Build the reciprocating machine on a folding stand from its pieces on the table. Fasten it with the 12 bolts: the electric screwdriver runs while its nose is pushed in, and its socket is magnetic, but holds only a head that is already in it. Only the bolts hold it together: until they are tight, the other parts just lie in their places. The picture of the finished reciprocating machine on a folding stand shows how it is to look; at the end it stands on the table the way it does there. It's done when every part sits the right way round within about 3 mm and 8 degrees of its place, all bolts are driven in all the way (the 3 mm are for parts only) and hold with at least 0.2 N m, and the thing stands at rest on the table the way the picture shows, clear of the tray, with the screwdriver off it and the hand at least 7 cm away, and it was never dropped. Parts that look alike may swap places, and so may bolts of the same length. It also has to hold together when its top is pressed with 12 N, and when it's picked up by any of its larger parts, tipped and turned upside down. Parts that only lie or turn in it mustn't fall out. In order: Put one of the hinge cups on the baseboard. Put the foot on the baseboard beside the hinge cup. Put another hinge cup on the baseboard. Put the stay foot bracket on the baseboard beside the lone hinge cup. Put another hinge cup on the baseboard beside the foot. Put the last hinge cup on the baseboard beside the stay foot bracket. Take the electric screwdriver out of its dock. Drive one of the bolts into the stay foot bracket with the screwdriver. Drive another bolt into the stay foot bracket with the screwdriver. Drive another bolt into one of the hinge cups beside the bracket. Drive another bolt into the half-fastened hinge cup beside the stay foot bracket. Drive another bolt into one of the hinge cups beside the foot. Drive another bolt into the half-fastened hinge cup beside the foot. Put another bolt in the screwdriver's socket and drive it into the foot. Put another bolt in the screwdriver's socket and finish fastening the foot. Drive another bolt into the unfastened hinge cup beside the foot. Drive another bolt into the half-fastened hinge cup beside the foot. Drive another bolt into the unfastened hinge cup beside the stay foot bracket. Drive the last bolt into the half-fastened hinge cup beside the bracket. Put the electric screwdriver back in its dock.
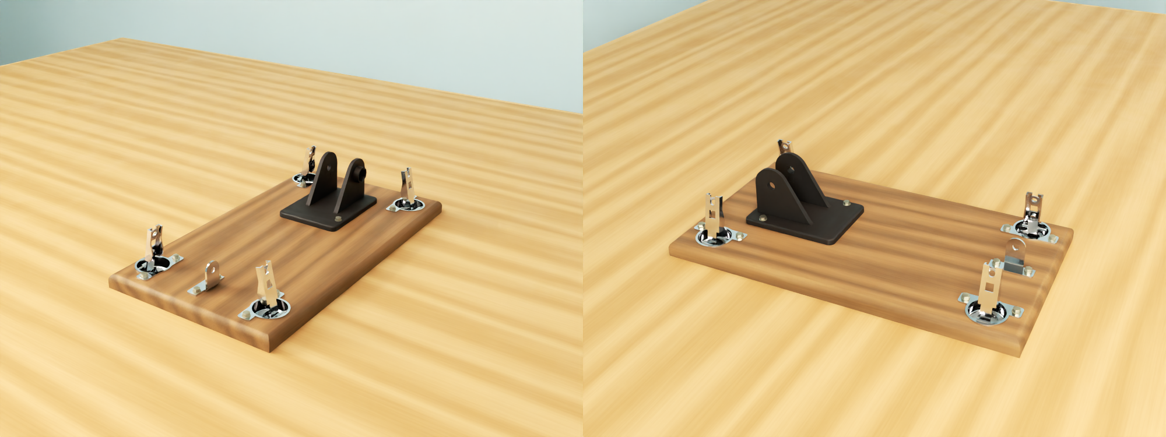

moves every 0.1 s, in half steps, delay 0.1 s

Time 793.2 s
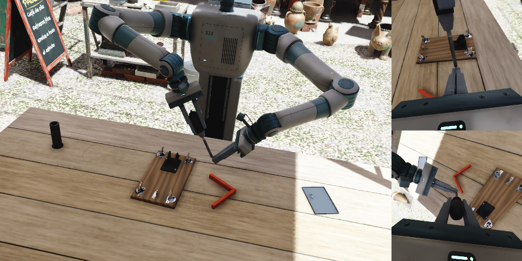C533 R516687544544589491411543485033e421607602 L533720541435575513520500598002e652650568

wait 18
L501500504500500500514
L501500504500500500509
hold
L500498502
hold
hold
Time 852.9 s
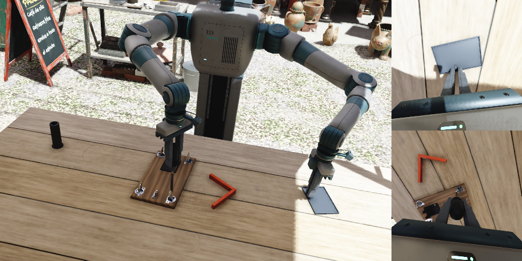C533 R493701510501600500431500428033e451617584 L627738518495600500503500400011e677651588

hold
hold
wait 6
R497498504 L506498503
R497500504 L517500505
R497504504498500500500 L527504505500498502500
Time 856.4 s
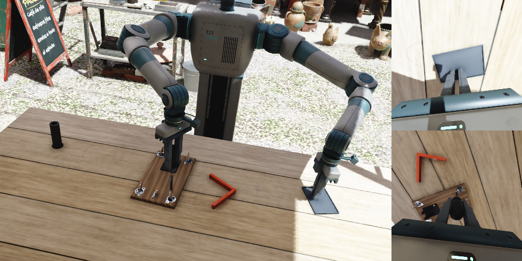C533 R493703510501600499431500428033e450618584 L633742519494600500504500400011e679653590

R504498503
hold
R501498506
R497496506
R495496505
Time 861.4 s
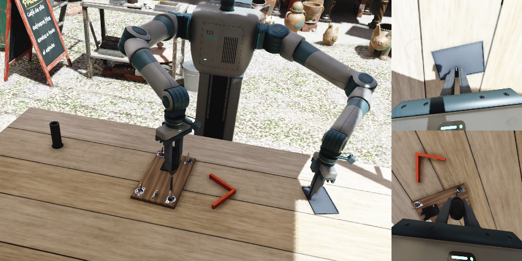C533 R493705510500600499431500428033e451619584 L631742519495600499504499400012e678652589

hold
hold
hold
hold
L498500502500500500503
L498500502500500500503
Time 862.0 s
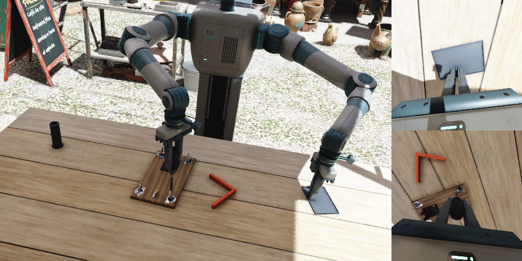C533 R493705510501600499431500428033e451619584 L630742519495600500504500400012e678652589

L500500502500500500495
hold
L500500502500500502495
hold
hold
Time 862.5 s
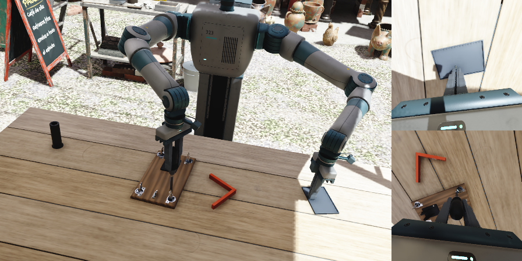C533 R493705510501600499431500428033e451619584 L630742519494600500504500400002e678652589

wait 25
L500498502
R498502502 L499490504
R500506502 L497478504500498500500
R499508504 L489460506502492500500
R499508504 L480450508506484503500
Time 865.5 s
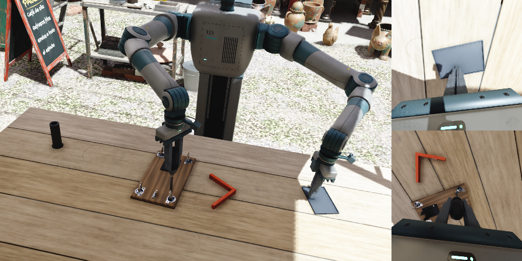C533 R493705510500600499431500428033e451619583 L630740519494600500505500400002e679652589

R497508504 L467446510511474504500
R498508502 L459450512515464507500
L448456514519458508500
R499508504 L442464513519454508500
L436472514521452506500e471498470
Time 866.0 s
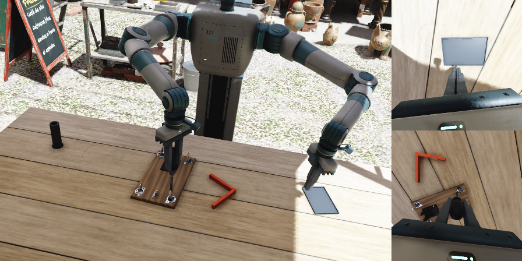C533 R493706510501600499431500428033e451620583 L622731521489599507527510404002e677650587

L434480516521452506500
R497506504 L432486515522452504500
L434490516524452505500
R497508504 L432492515524452503500
L429492517524454503500
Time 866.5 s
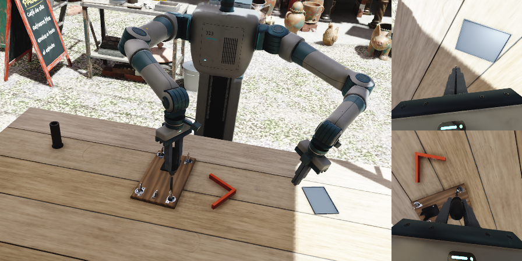C533 R493706510501600499431500428033e451620584 L609729524482597517556524421002e671651581

L428492516524454501500
L427492518526454501500
R500508502 L427492518527454499500
L428492516527454499500e459506472
R500508502 L428492514527456499500
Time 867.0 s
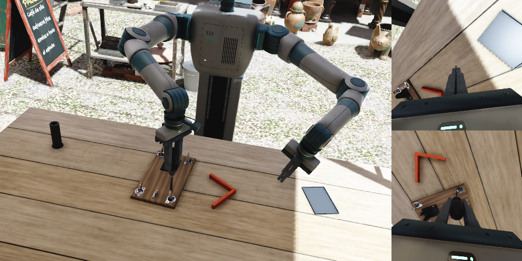C533 R493706510501600499431500428033e451620583 L596727527475593526577536447002e664653576

R497508504 L430490515527456497500
R497510504 L428492516529456496500
L429492517529456496500
L428492516530458494500
L429492517530458494500
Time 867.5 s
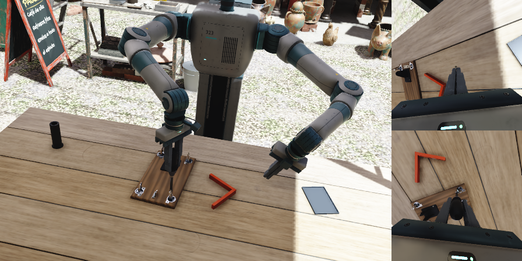C533 R493706510501600499431500428033e451620583 L582726530468588535589541480002e657655572

R500508502 L429492519532458492500
L431492521532458492500
R500510502 L431492521534460490500e456508477
L431490521534460490500
L431490519535462488500
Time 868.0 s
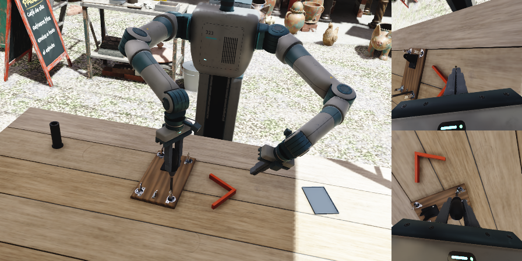C533 R493707510500600499431500428033e452621583 L569725533462581545592536514002e649657568

L432490515535462488500
L431492517535464487500
L432494515535464487500
L429492517535464487500
L429492517536464485500
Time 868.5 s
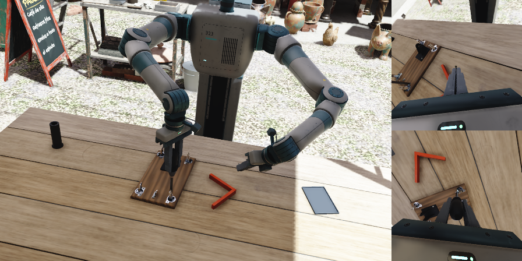C533 R493707510500600499431500428033e452621583 L555724536456573553587520544002e640659564

L429492517536466485500
L429492517538468483500
L430492515538468483500e438510484
L432490515538470483500
L434490514538470483500
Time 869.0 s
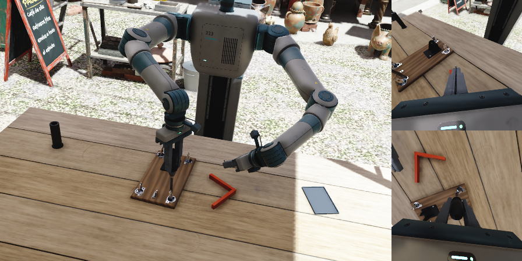C533 R493707510501600499431500428033e452621583 L542722539452564560576497565002e630661561

L440490515534474484500
L453492513527480487500
L465494512518486489500
L480496506511492494500
R500504502
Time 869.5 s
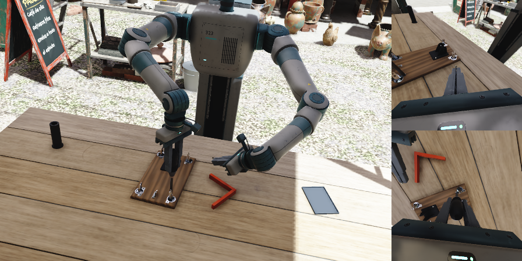C533 R493707510501600499431500427033e452621583 L533721541449557564566478572002e623663560

R500498502
R500494502
hold
hold
hold
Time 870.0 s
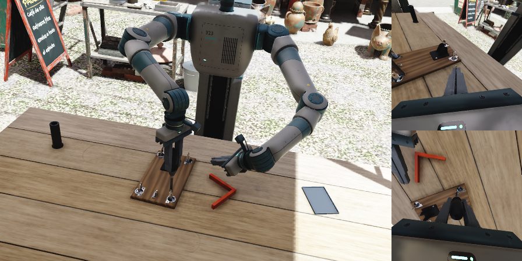C533 R493706510500600499431500427033e452620583 L533721541449557564565477572002e622663560

hold
hold
hold
hold
hold
hold
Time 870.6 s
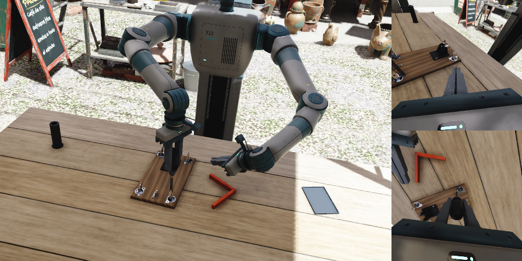C533 R493706510501600499431500428033e451620583 L533721541449557564565477572002e623663560

hold
hold
hold
hold
hold
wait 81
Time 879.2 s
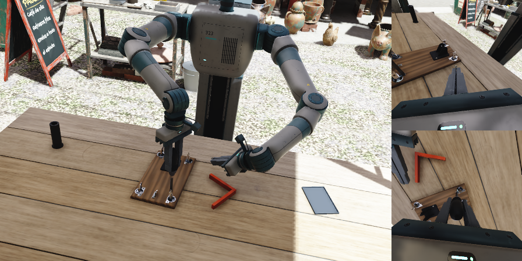C533 R493706510501600499431500428033e451620583 L533721541449557564565477572002e622663560

hold
R497498506498500498500
R494498511494500497500
R488500518487500493500
R480500529480500488500
R477502536474500485500
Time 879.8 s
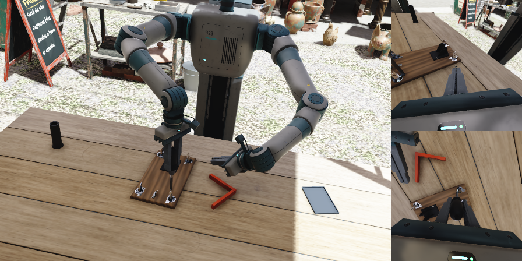C533 R492706512504600493431498428033e444619586 L533721541449557564565477572002e623663560

R474504540471500482500
R476506540471500484500e401492556
R476508538471500484500
R478510539471500484500
R476512538471500484500
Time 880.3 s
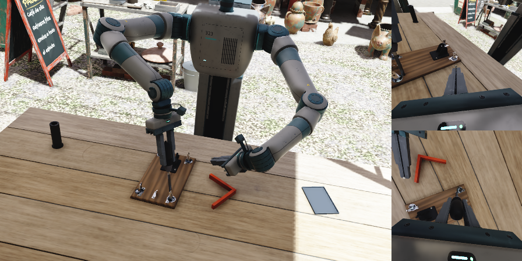C533 R488708519516595472430491429033e422617598 L533721541449557564565477572002e623663560

R479506537474500485500
R482494531480500488500
R484470529487500493500
R492438529491500494500e469472535
R501416537497498493500
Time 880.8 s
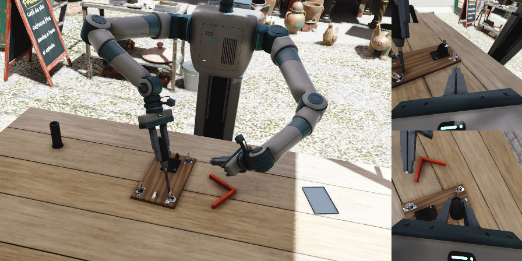C533 R484706525524588459430487430033e410617608 L532721541449557564565477572002e623663560

R518408544504496491500
R536412554509492487500
R556422560513488484500
R569432564514486480500
R576444568516486479500e499492504
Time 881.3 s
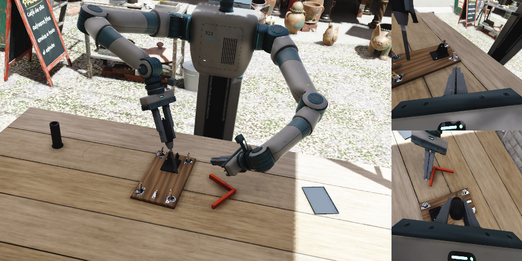C533 R491690534533588465432496426033e407610613 L532721541449557564565477572002e623663560

R582454571517486477500
R586462570517486477500
R584478561514486478500
R581496546512488482500
R565512531509492487500
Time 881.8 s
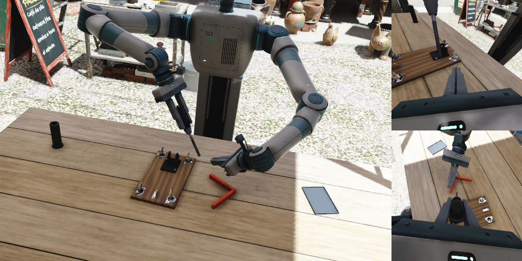C533 R506684546548585478440513421033e408611612 L532721541449557564565477572002e623663560

R548520517e519518475
R529518510
R513512505
hold
hold
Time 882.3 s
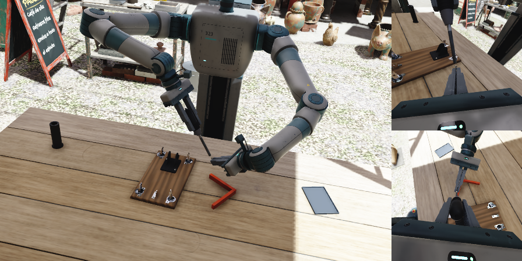C533 R513687548551584481442517420033e410613609 L532721541449557564565477572002e623663560

hold
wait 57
R504500503498500498500
R506504503
R506508503
R506508503
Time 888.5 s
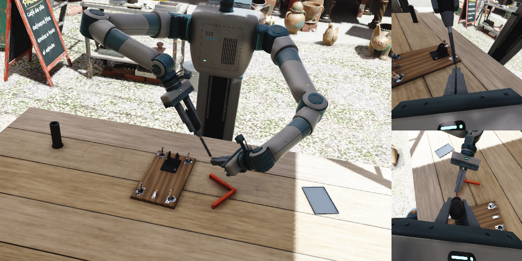C533 R513688548551583480442517420033e410614609 L532721541449557564565477572002e623663560

R506504501
hold
R504496499
hold
R504496499
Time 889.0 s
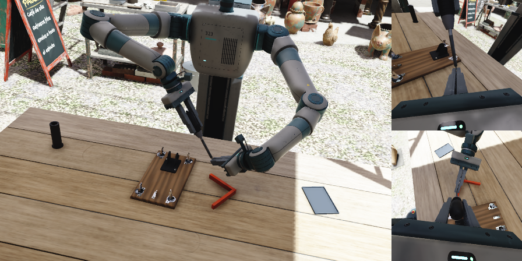C533 R514689548551584481442517420033e411614608 L533721541449557564565477572002e623663560

R505494495502500500500
R512490488508496510500
R520484481517494520500
R520484483515494517500
hold
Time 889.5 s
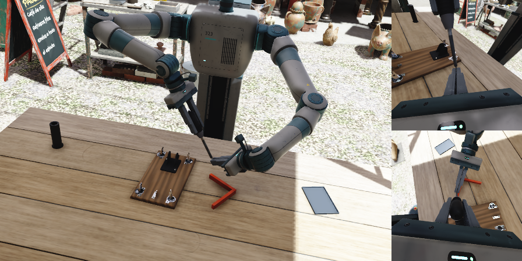C533 R516688545545589488443518420033e418611603 L532721541449557564565477572002e623663560

hold
R502494502500500500500
hold
hold
hold
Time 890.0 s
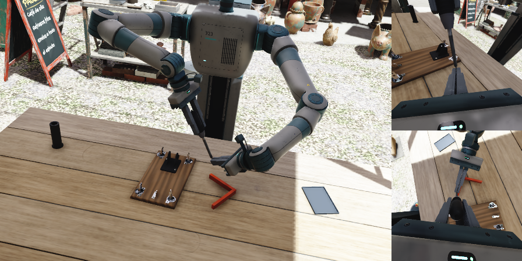C533 R517687545543590490443518420033e420610602 L532721541449557564565477572002e623663560

hold
hold
R501498504494484501500
R501498504475448503500e499518496
R501500506458410508500
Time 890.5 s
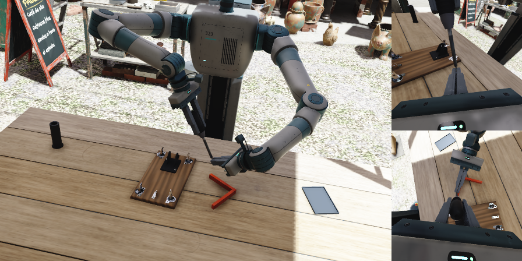C533 R517687545543590490450515415033e420611601 L533721541449557564565477572002e623663560

R501500506445384510500
R501500506441372511500
R501500506440368513500e497544493
R501500506447382510500 L500496502
R501498506464418507500
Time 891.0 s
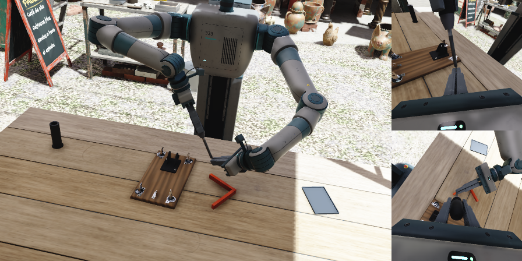C533 R517688545543590491528477407033e419618601 L532721541449557565565477572001e623663560

hold
hold
hold
hold
hold
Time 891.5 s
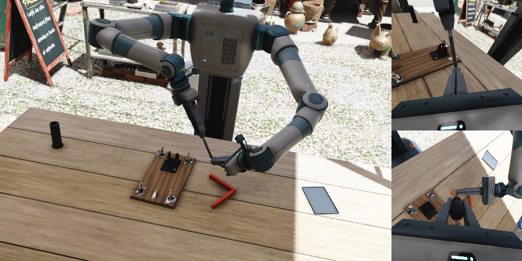C533 R517688545543590491545469416033e419619601 L532721541449557565565477572002e623663560

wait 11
L500498502500500500514
L500498502500500500509
hold
hold
hold
